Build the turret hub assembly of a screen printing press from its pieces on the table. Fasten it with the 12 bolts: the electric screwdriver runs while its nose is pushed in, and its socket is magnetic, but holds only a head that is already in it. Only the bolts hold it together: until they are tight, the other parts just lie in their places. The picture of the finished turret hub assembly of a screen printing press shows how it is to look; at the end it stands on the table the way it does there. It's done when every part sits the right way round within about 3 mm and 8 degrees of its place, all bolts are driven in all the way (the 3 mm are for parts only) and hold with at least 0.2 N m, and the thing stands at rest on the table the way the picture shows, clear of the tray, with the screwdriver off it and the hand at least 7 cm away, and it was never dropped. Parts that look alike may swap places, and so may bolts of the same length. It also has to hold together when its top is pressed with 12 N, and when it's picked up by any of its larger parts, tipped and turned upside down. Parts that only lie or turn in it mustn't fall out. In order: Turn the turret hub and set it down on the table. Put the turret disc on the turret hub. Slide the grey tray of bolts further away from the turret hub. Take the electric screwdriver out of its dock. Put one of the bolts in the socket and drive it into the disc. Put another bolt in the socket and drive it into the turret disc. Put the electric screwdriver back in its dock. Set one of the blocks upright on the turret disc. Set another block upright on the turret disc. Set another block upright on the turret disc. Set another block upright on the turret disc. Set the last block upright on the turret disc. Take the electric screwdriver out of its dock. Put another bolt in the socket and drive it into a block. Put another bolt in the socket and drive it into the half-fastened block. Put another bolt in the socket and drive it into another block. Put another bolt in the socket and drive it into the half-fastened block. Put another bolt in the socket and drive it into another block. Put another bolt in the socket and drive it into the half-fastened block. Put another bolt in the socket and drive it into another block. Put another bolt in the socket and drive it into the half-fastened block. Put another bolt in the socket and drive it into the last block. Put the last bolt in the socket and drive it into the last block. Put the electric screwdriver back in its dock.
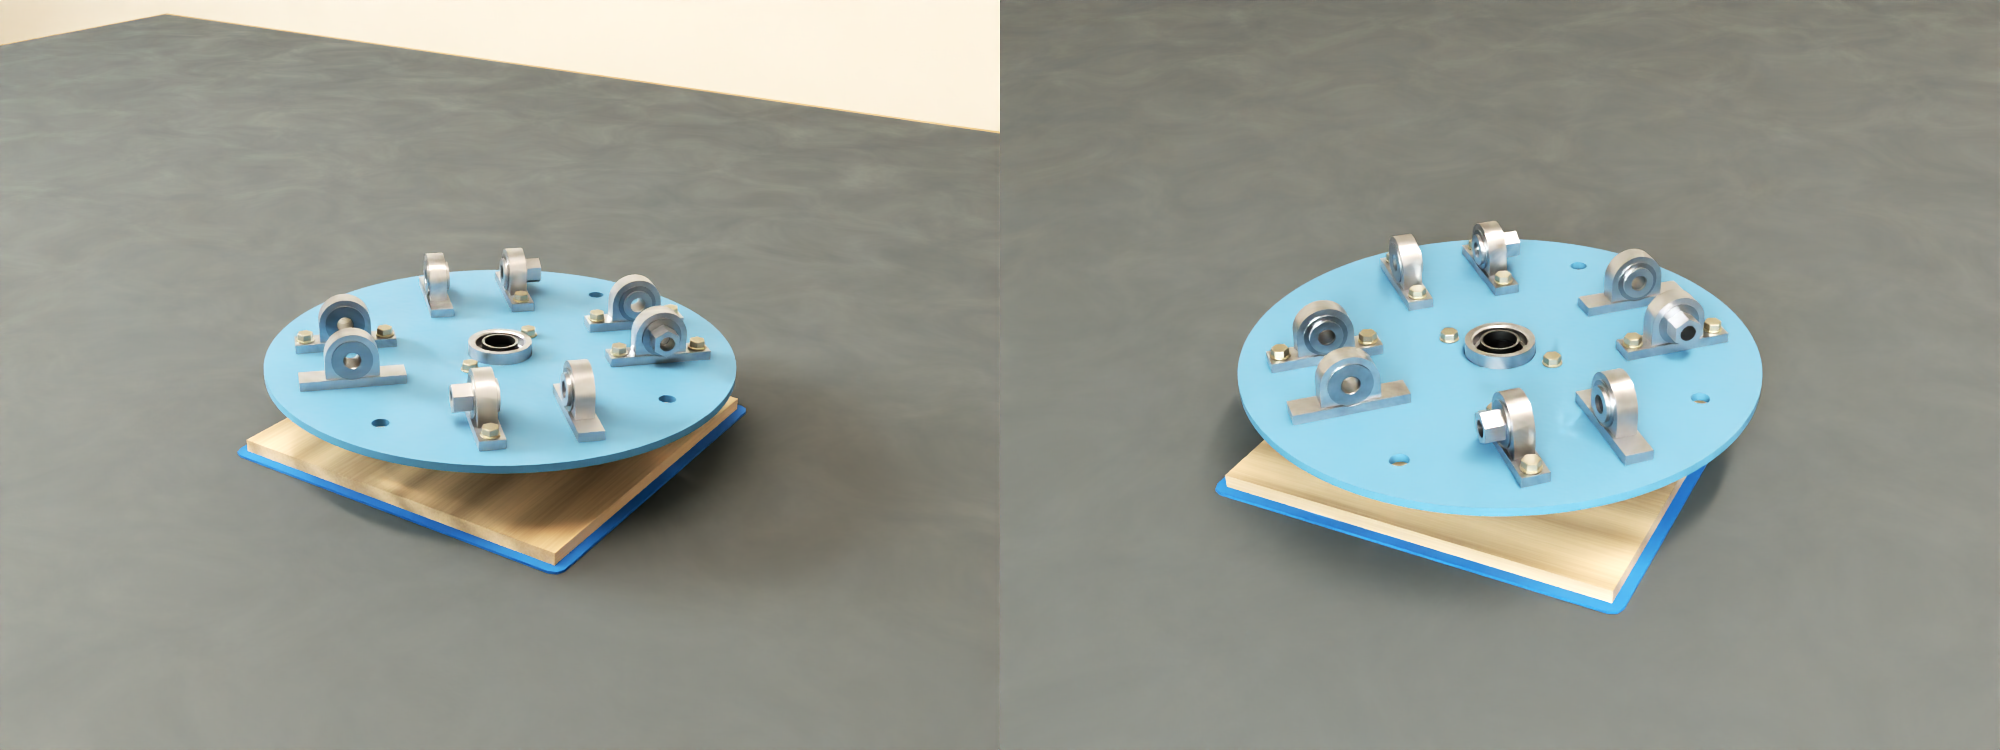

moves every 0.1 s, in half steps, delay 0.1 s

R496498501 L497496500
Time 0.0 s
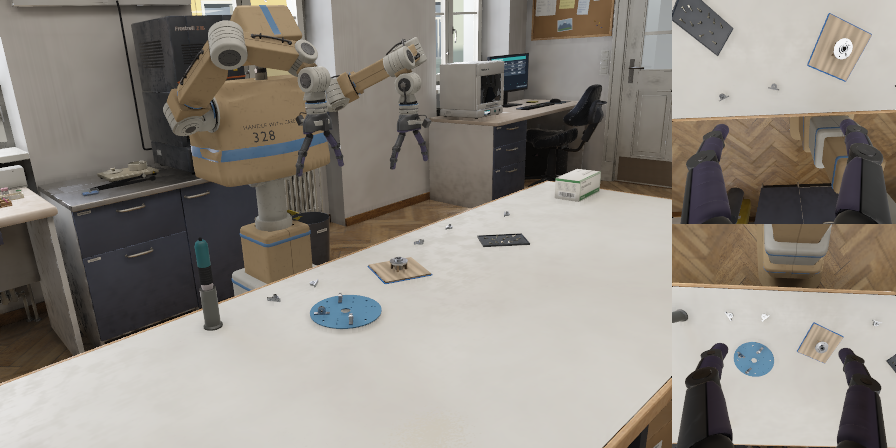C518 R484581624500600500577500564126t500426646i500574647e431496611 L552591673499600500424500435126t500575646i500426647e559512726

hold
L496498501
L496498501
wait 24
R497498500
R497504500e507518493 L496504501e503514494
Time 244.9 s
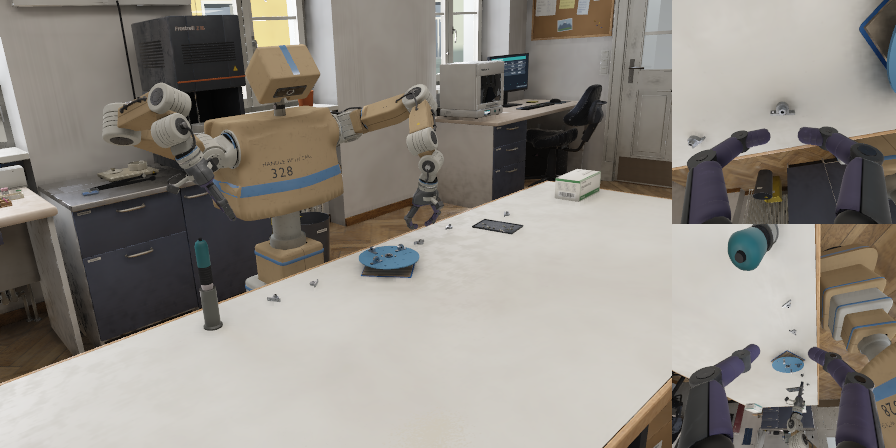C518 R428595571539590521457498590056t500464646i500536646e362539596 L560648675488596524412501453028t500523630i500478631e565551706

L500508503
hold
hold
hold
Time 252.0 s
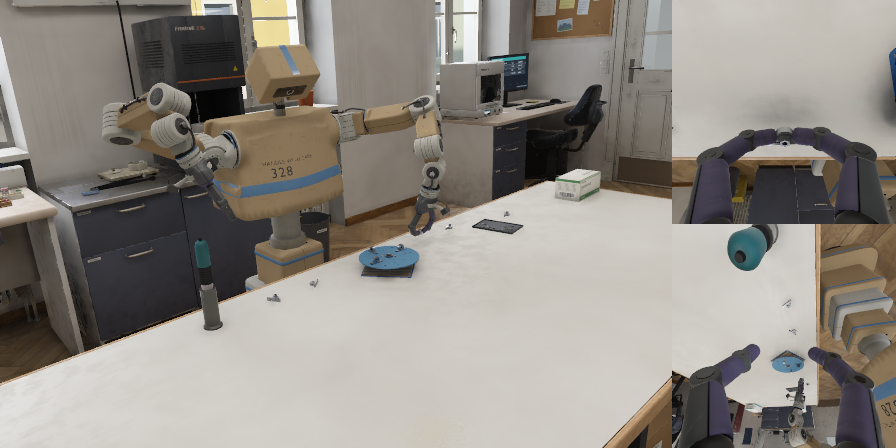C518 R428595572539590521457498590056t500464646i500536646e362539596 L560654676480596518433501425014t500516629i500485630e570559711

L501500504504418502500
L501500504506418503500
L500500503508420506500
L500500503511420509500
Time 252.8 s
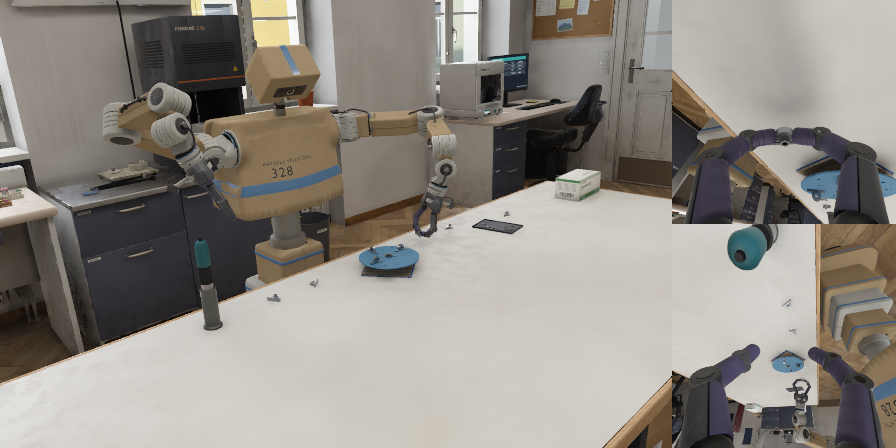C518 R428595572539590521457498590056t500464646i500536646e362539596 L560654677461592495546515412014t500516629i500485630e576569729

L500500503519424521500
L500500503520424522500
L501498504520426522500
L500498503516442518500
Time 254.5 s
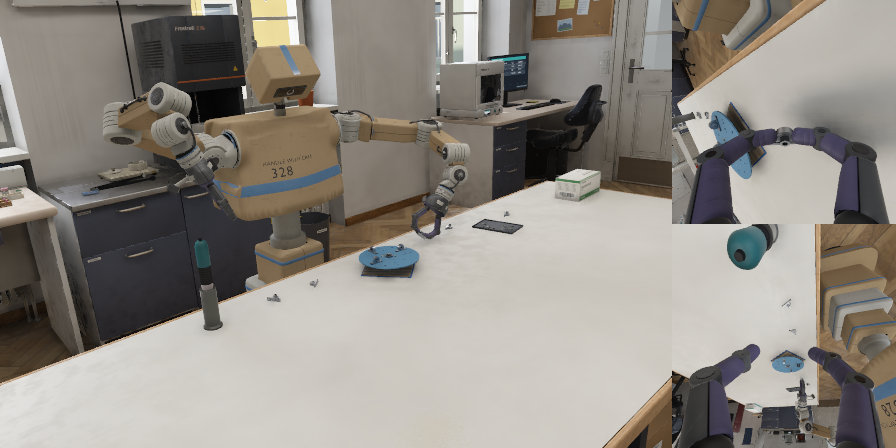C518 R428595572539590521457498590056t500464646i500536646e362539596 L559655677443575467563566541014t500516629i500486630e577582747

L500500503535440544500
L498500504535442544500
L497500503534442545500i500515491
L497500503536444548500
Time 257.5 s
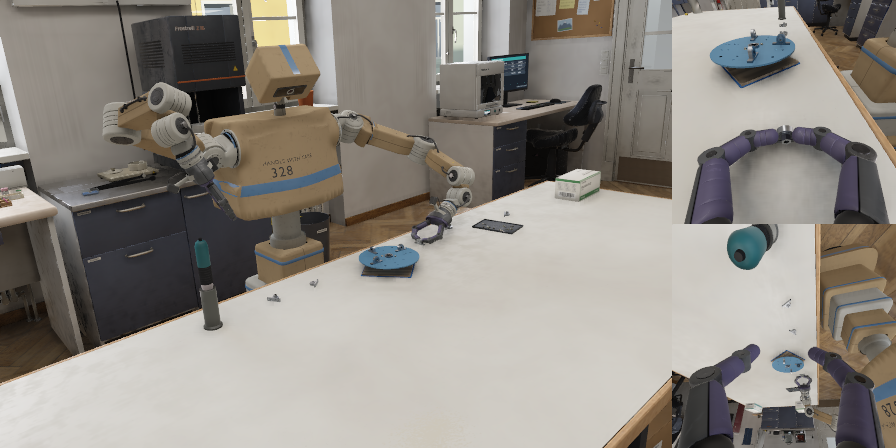C518 R428594572539590521457498590056t500464646i500536646e362539596 L558659677433546442435500576014t500517630i500486630e572598753

Li500505497
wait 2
Lt500497498i500504498
Lt500499500i500501500
Lt500501500i500499500
Lt500503500i500497500
Lt500506500i500495500
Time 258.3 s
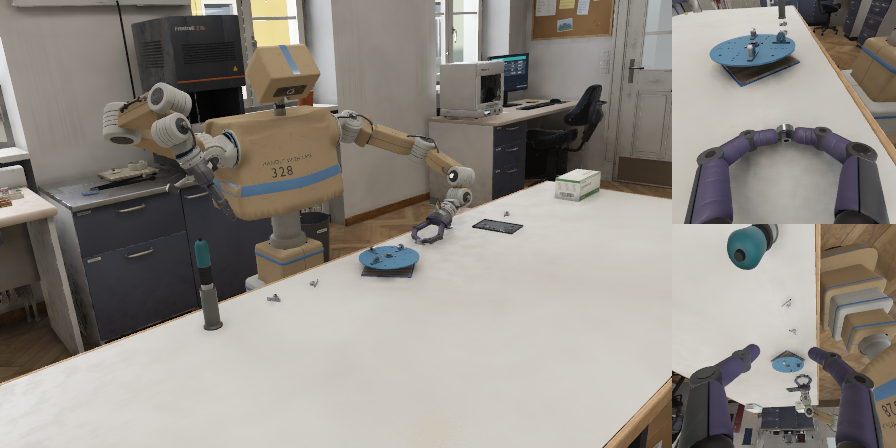C518 R428595572539590521457498590056t500464646i500536646e362539596 L559660677433546442435500576015t500517630i500486630e572598752

Li500493501
hold
hold
hold
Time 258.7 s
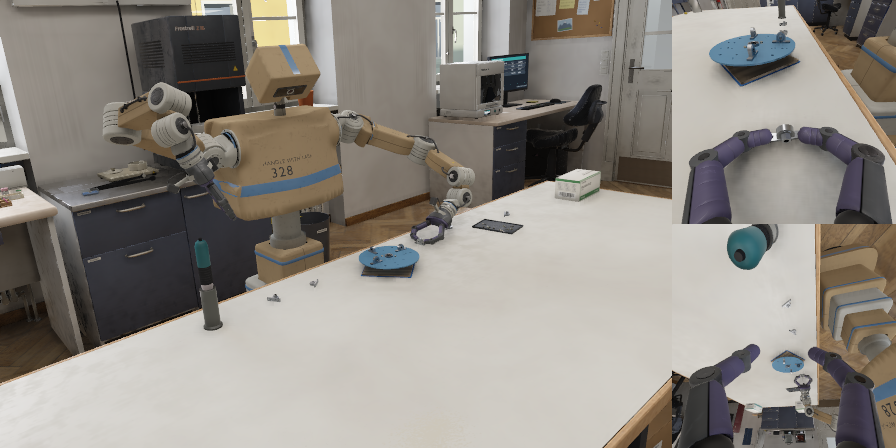C518 R428595572539590521457498590056t500464646i500536646e362539596 L558660677433546442435500576028t500523630i500479630e572598752

hold
Lt500499500
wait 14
L501490504
L508470512
L512450513503500497500
L504442507512500489500e509462527
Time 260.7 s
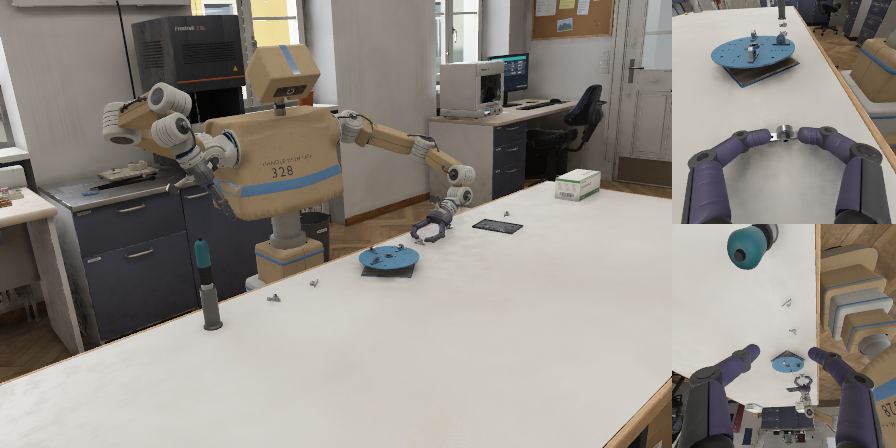C518 R428595572539590521457498590056t500464646i500536646e362539596 L559657678433546442434500576027t500522630i500479630e572596754

L494450500522502474500
L490474495538502456500
L490496495549500444500
L490504493550500440500e518462440
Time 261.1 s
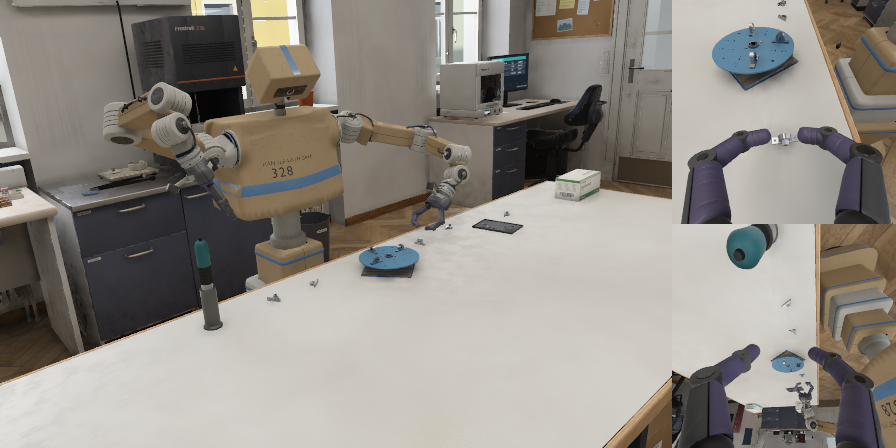C518 R428594572539590521457498590056t500464646i500536646e362539596 L559649679443567452435499576027t500522630i500479630e574588758

L492504494548500442500e519452414
L494500497540500449500e511452403
L494500497534500457500e502456400
L493500498530500464500e497458402
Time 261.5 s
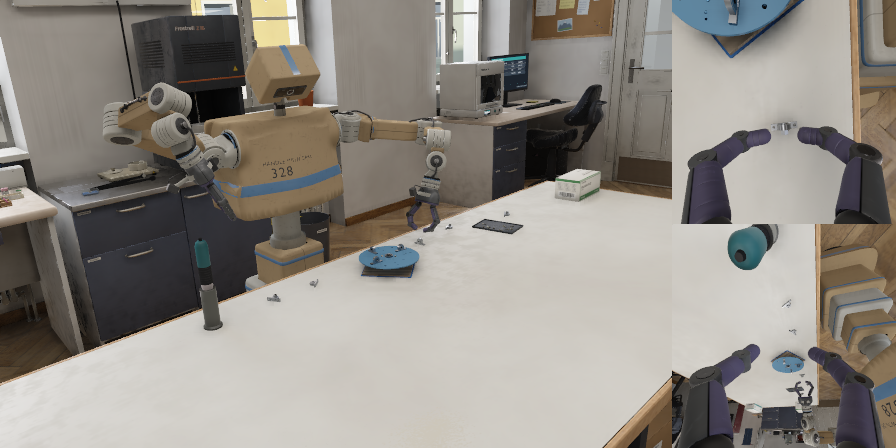C518 R428595571539590521457498590056t500464646i500536646e362539596 L558651678477595481434499575027t500522630i500479630e577580744

L494502500524500473500e492462418
L497500500516500482500
L500498503509500489500
hold
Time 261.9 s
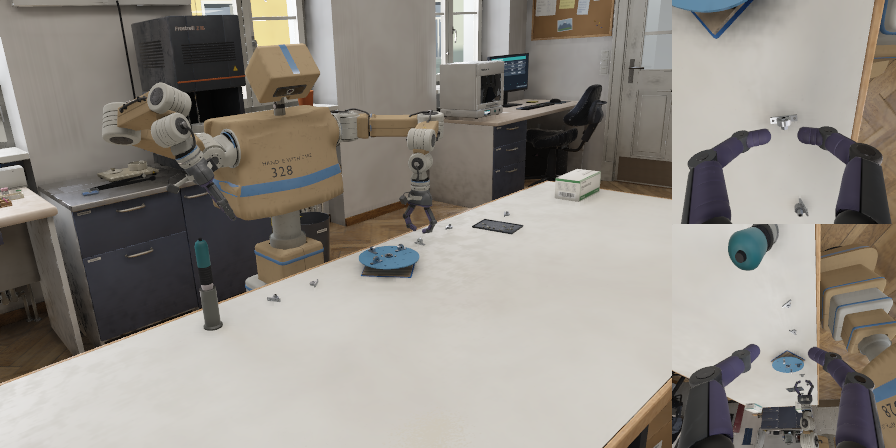C518 R428595571539590521457498590056t500464646i500536646e362539596 L558652677498600498434500575027t500522630i500479630e576572727

L500498503501502499500
hold
hold
hold
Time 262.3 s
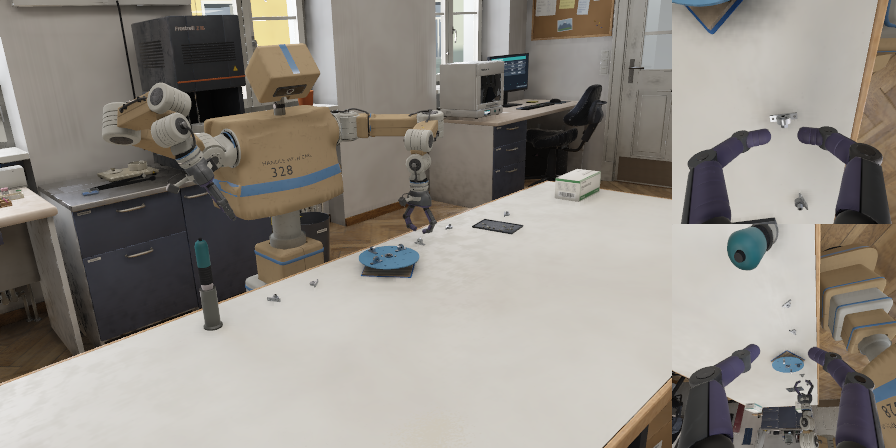C518 R428595571539590521457498590056t500464646i500536646e362539596 L558652678500600500434500575027t500522630i500479630e576571725

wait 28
L499506501500496500500e499492493
L500520500500492500500
L501526501500490500500e498498491
L501526504500490500500
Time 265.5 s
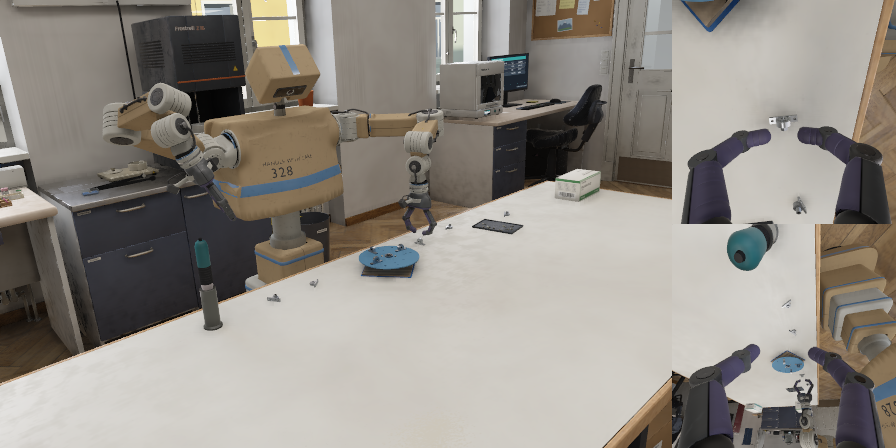C518 R428595572539590521457498590056t500464646i500536646e362539596 L558655677500600500432500574027t500522630i500479630e575571725

L500520503e499500496
L500518503499496499500
L500512500
L500510503
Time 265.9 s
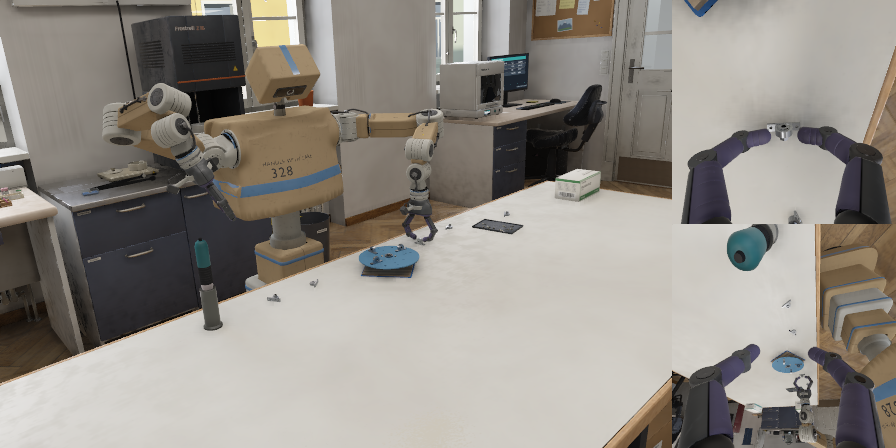C518 R428595571539590521457498590056t500464646i500536646e362539596 L558660678500600501429500570027t500522630i500479630e575571724

L498508504e500500497
hold
hold
L501498501
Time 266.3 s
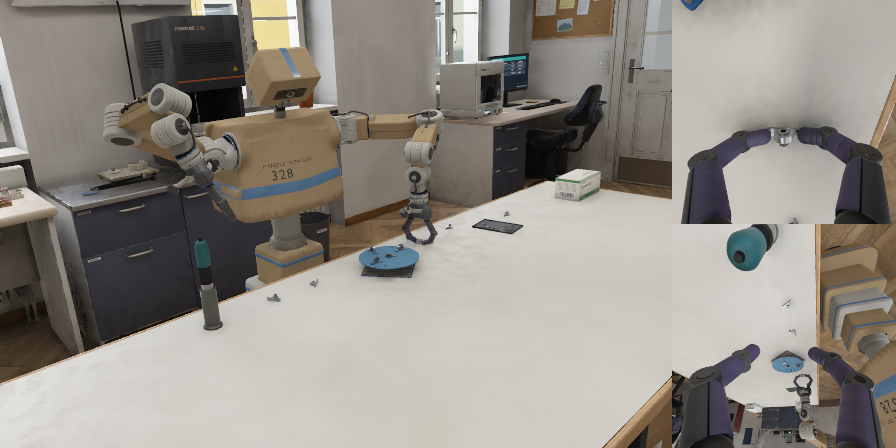C518 R428595571539590521457498590056t500464646i500536646e363540597 L558662678500600500428500570027t500522630i500479630e575571723

hold
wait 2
Li500499500
Lt500495500i500505500
hold
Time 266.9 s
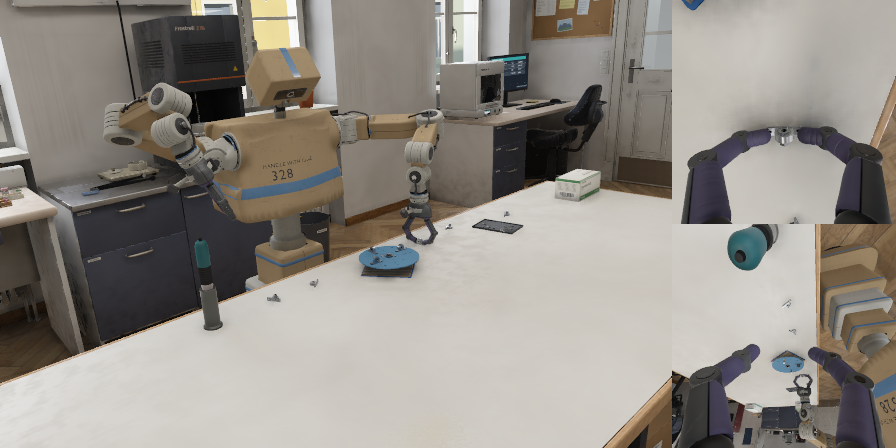C518 R428595571539590521457498590056t500464646i500536646e363540597 L558662678500600500428500570027t500522630i500478630e575571723

hold
Lt500497500i500505500
Li500505500
Lt500501500i500501500
Lt500498497i500507496
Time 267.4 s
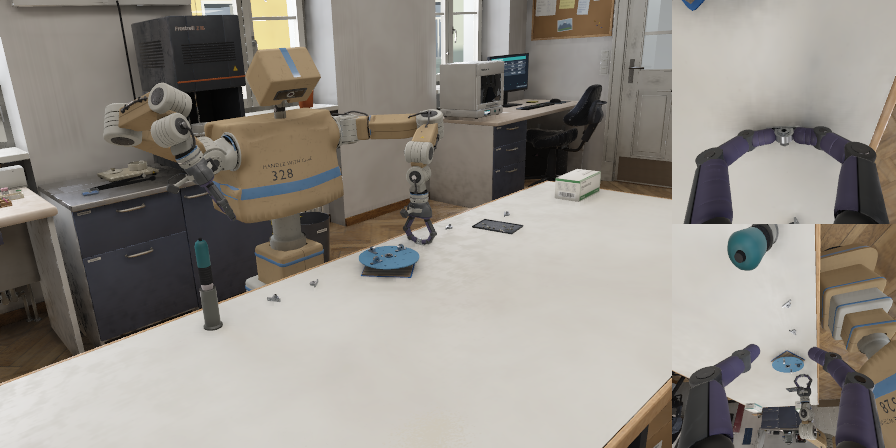C518 R428595571539590521457498590056t500464646i500536646e363540597 L558662677500600500428500570016t500517630i500484631e575571723

Lt500493495i500512492
Lt500491495i500514492
hold
Lt500490496i500515493
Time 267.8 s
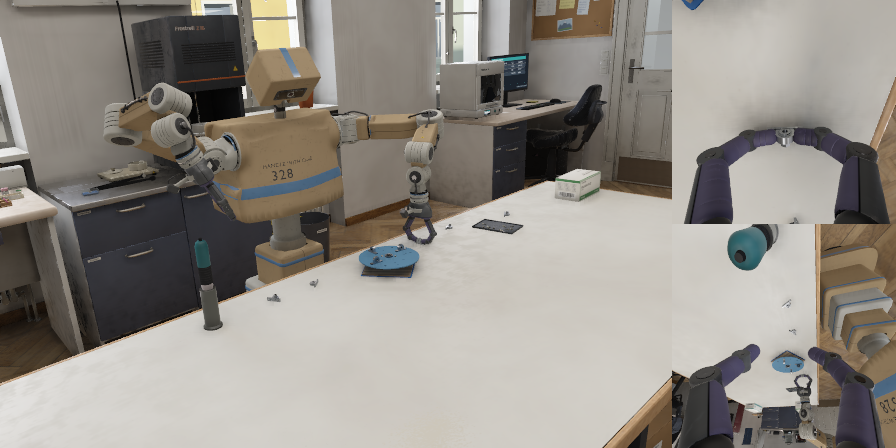C518 R428595571539590521457498590056t500464646i500536646e363540597 L558662678500600500428500570015t500517629i500486629e575571723

L499488501
L499474501i500515492e499474499
Re504494502 L501456501i500516491e496452498
L501440501e494442503
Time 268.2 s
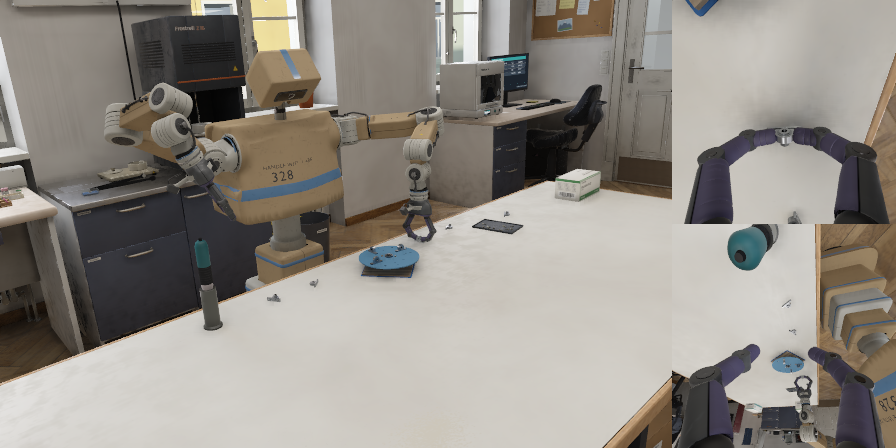C518 R428595572539590521457498590056t500464646i500536646e363540597 L558659678501600500428500570014t500516630i500486630e575569723

L501432501e493438504
L498434504e490442504
L499438501
L500450503
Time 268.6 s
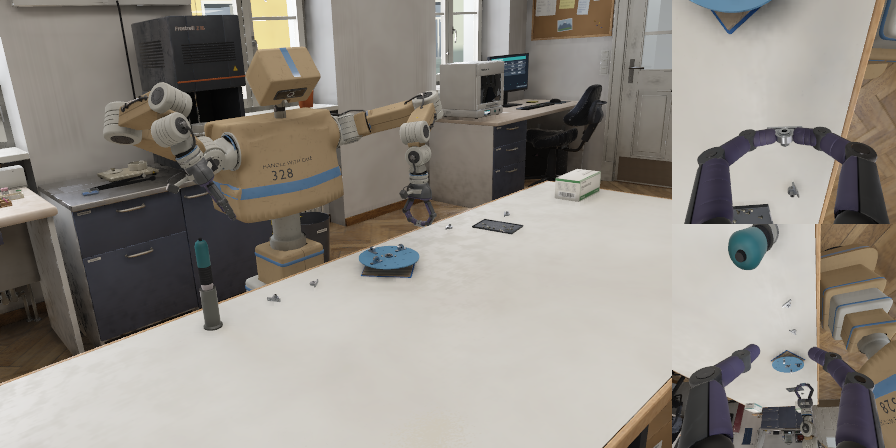C518 R428595571539590521457498590056t500464646i500536646e363539597 L558645677501600500428501570014t500516630i500486630e574556725

L500460503e493474504
L500472503
L501484501
L501492501
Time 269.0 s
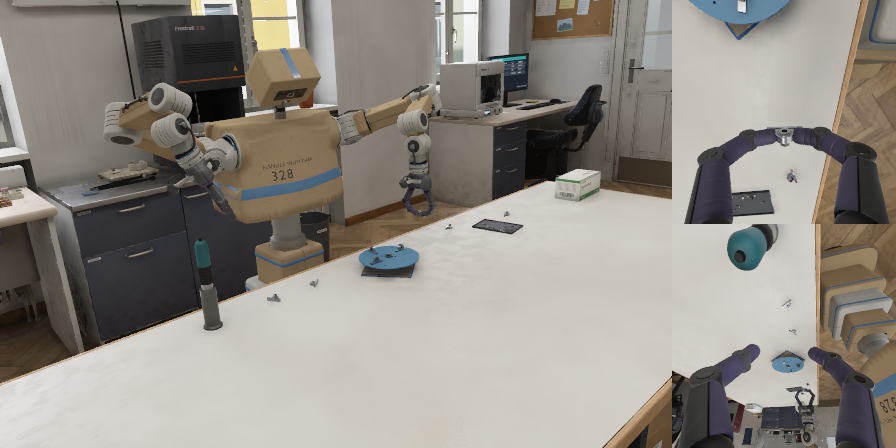C518 R428595572539590521457498590056t500464646i500536646e363539597 L558637677500600500428500570014t500516630i500486630e572550726

hold
hold
hold
hold
hold
hold
hold
hold
hold
hold
hold
hold
hold
hold
hold
Li500516490
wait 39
Lt500491496
hold
hold
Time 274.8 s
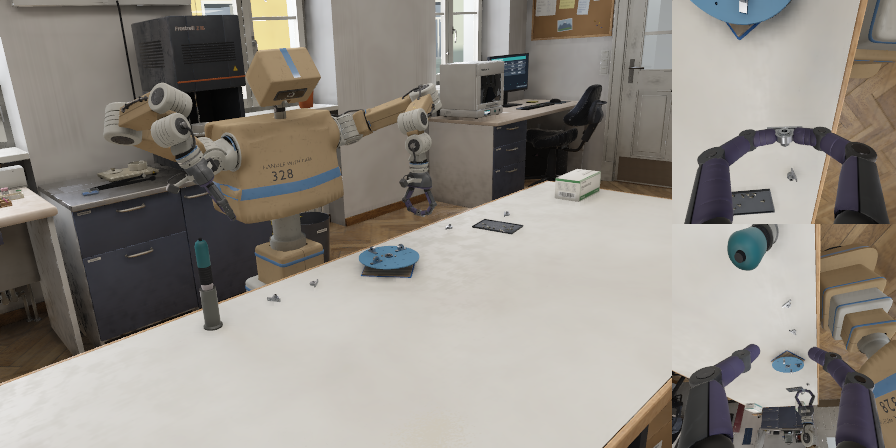C518 R428595571539590521457498590056t500464646i500536646e363539597 L559637677500600500428500570014t500516630i500486630e572550726

hold
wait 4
L499498501e497494497
L495500491500514500500
L490502477499532501500
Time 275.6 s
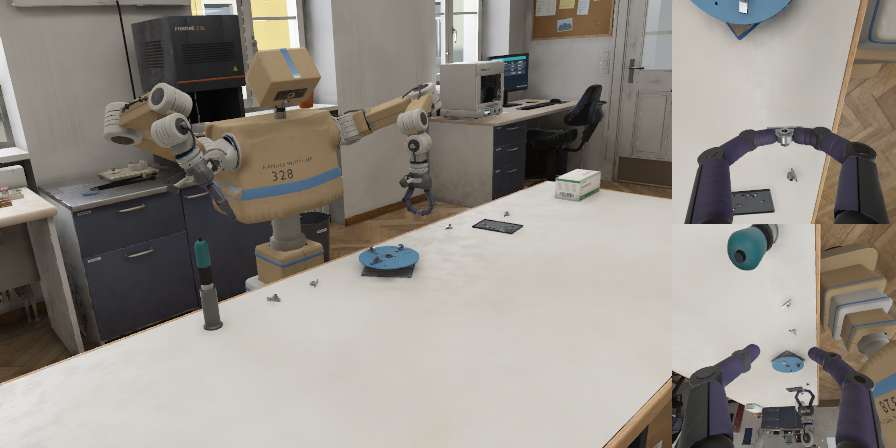C518 R428595572539590521457498590056t500464646i500536646e363539597 L558637677500600500429500571014t500516630i500486630e572549726

L483504461499550501500
L477506448500566500500
L474508442500574500500e473494435
L474508442499578501500
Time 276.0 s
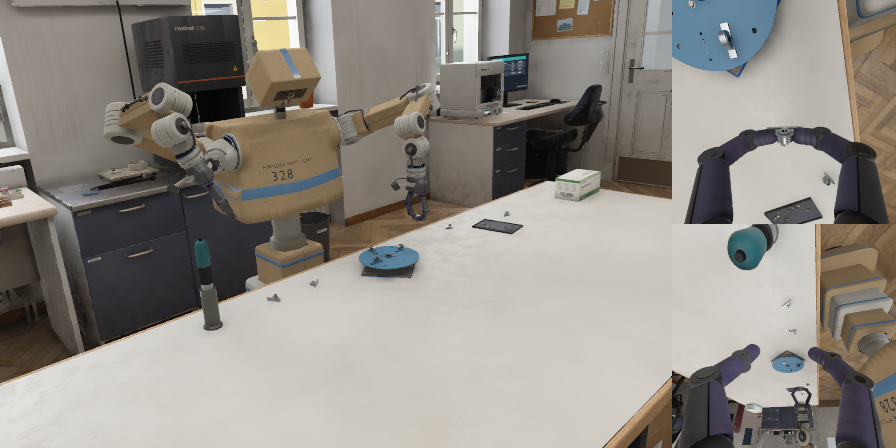C518 R428595571539590521457498590056t500464646i500536646e363539597 L554639668500600500463500593014t500516630i500486630e569549717

L473508441497580500500
L474506440497580500500
L474506440499580499500
L475506441499580499500e453498440
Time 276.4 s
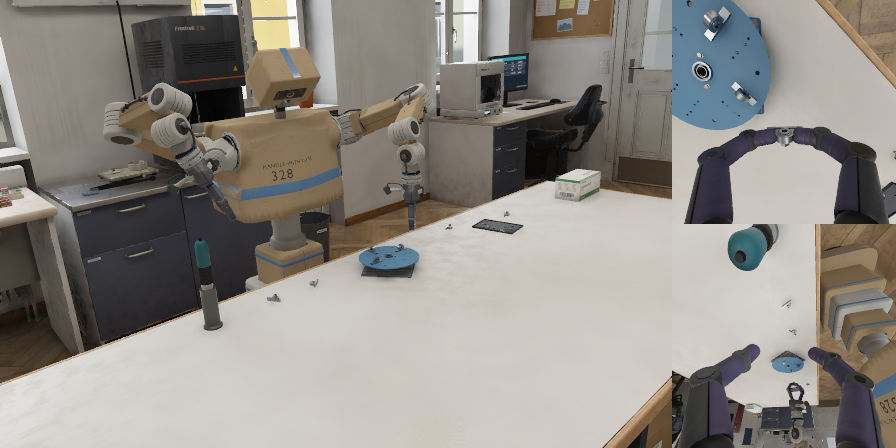C518 R428595571539590521457498590056t500464646i500536646e363539597 L549641655500600500523500597014t500516630i500486630e562548704

L477504445499576501500
L479504445499572501500
L482510454497560500500
L484518463497552500500
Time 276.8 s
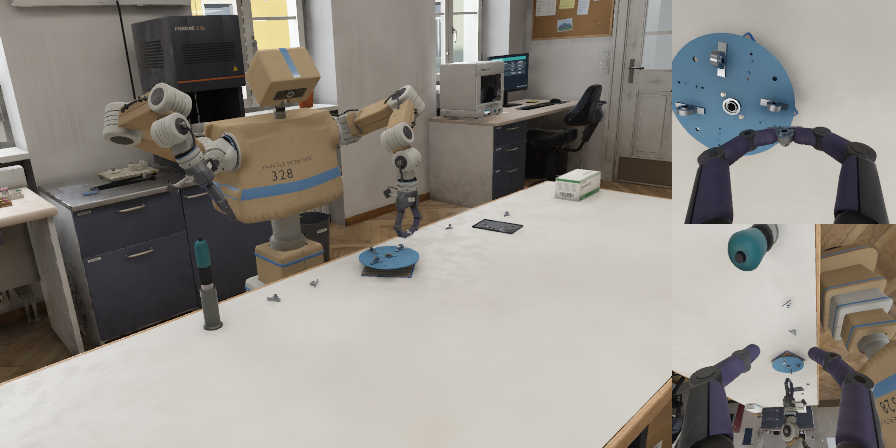C518 R428595571539590521457498590056t500464646i500536646e363539597 L545643642499600500570501571014t500516630i500486630e552549692

L490526477499534499500
L496530493499514499500
L500528500
L500520503
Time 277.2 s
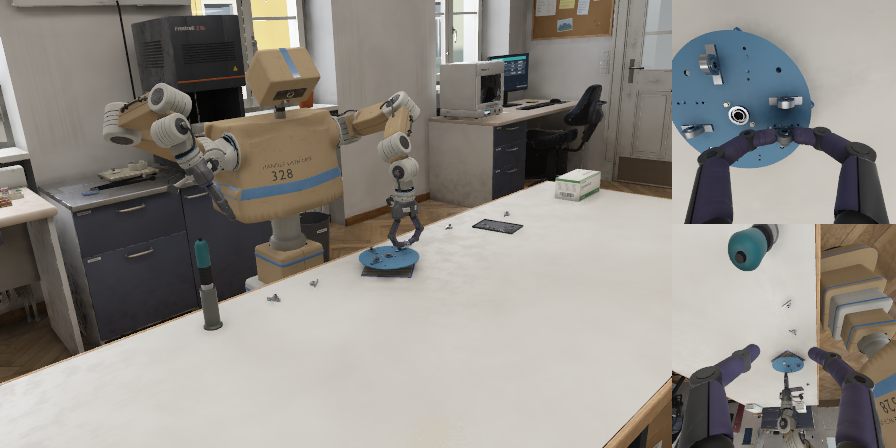C518 R428595571539590521457498590056t500464646i500536646e363539597 L543649638499600500583501555014t500516630i500486630e547553687

L500510503
L500502503
hold
hold
hold
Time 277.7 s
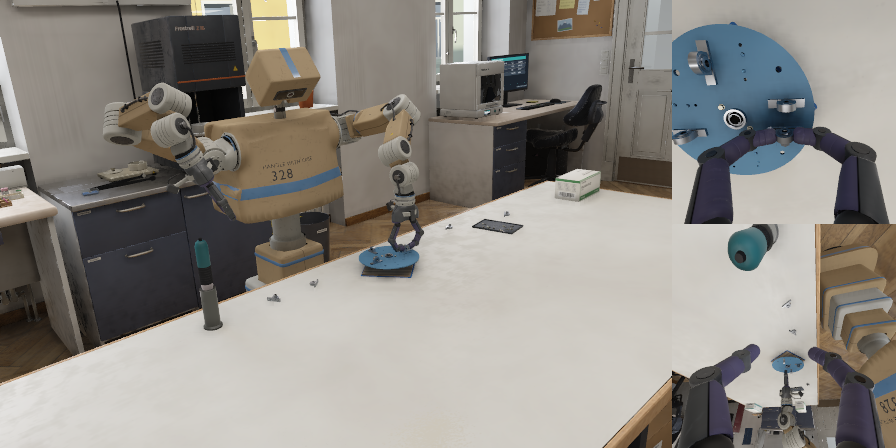C518 R428595571539590521457498590056t500464646i500536646e363539597 L543651637500600499583501555014t500516630i500486630e548555686

hold
hold
hold
hold
Li500516489
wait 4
L501502504496500498500
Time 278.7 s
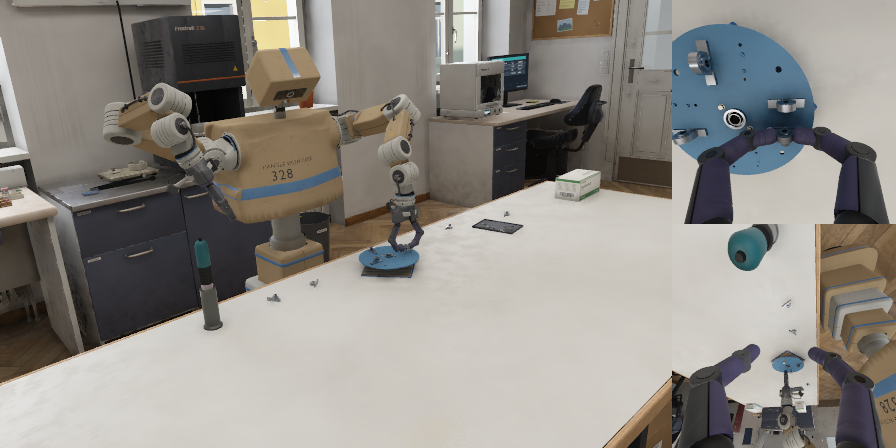C518 R428595571539590521457498590056t500464646i500536646e363539597 L543651637500600499583501555014t500516630i500486630e548555686

L504504504
L503502506497500500500
Li500516490
L500498503
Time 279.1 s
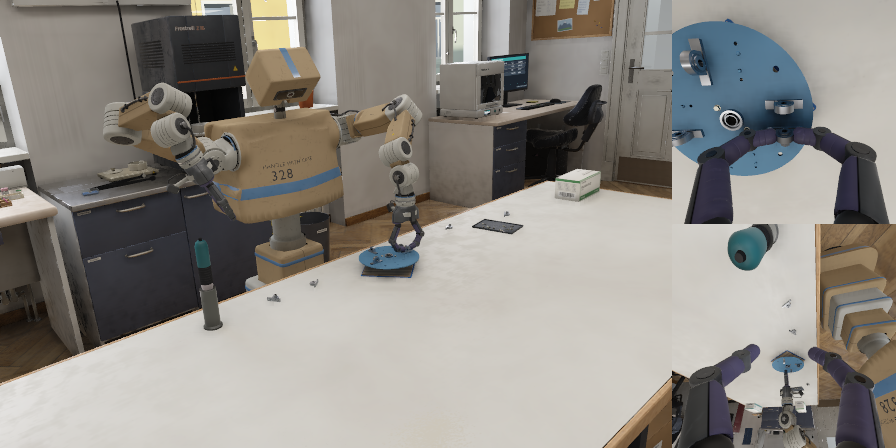C518 R428595571539590521457498590056t500464646i500536646e363539597 L544652638500600497583501556014t500516630i500486630e549555687

hold
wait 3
L501498501499498499500
L500500500
L499502501
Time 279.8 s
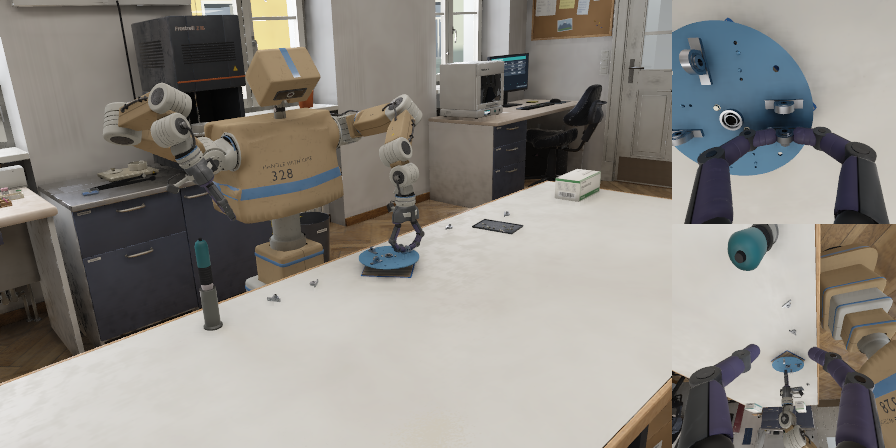C518 R428595571539590521457498590056t500464646i500536646e363539597 L544652637500600497583501556014t500516630i500486630e549555687

L500500503
L501498504
hold
L498500504
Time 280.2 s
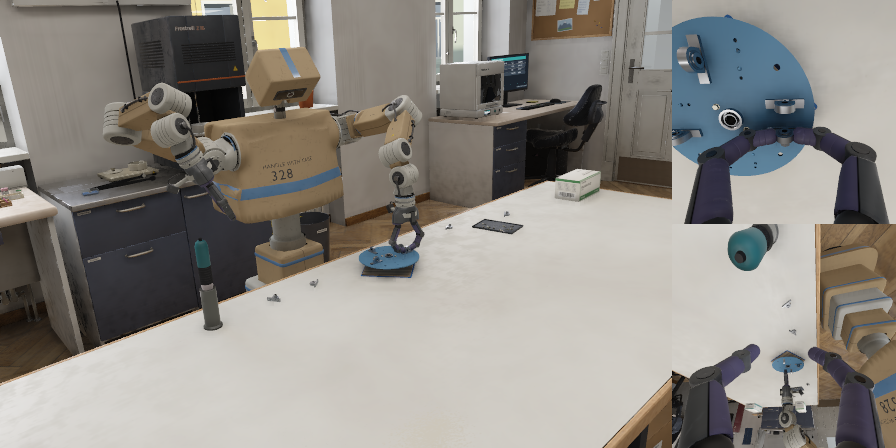C518 R428595571539590521457498590056t500464646i500536646e363539597 L544653637501600497583501556014t500516630i500486630e549556687

hold
hold
L499502501
L501502501
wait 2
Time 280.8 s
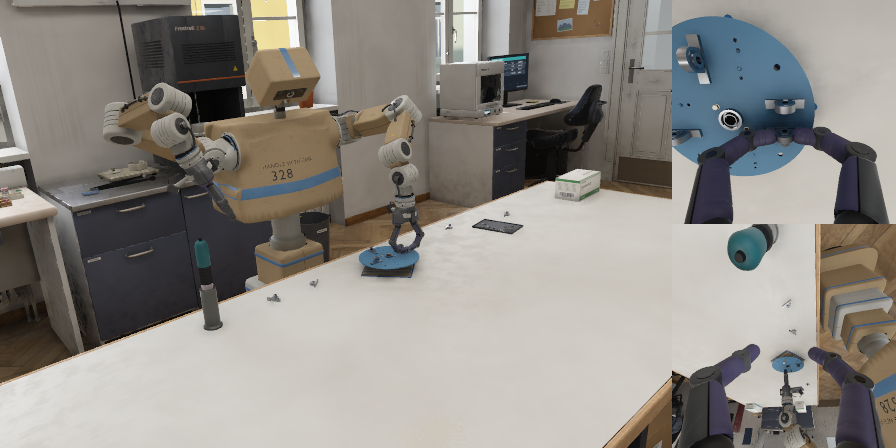C518 R428595572539590521457498590056t500464646i500536646e363539597 L544653637501600497583501556014t500516630i500486630e549556687

L501502504
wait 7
Lt500496498i500509495
Lt500501500i500501500
L500500503t500502500i500498500
Lt500504500i500496500
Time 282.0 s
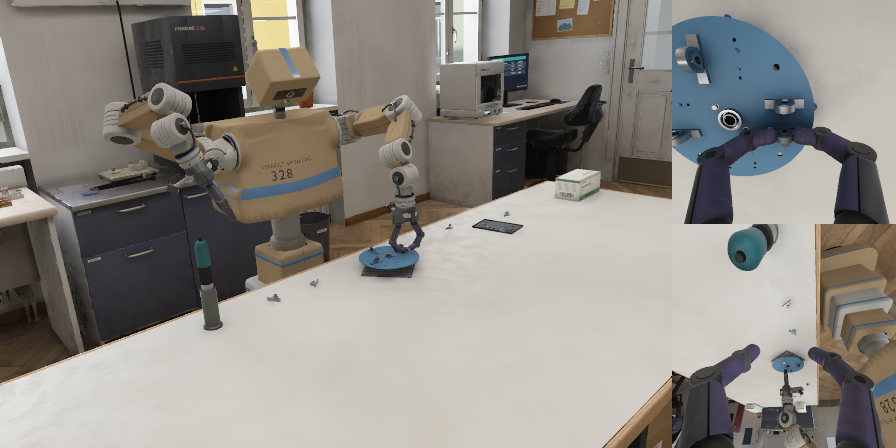C518 R428595571539590521457498590056t500464646i500536646e363539597 L544653637501600497583501556015t500517629i500486630e549556687

Lt500506501i500493500
Lt500506502i500493501
Lt500505501i500493501
Lt500505501i500495501
